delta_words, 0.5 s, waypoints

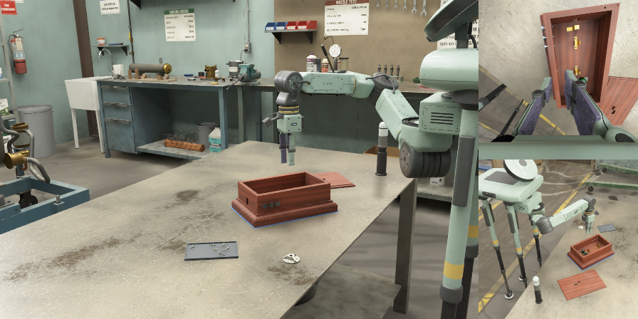R 148 399 1423, 0 100 0, -27 0 96, 22. Base. Camera 1359, -1 27 96, 100 3 0

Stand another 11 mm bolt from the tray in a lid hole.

R left 128 down 59 near 133 ccw 12 close 8
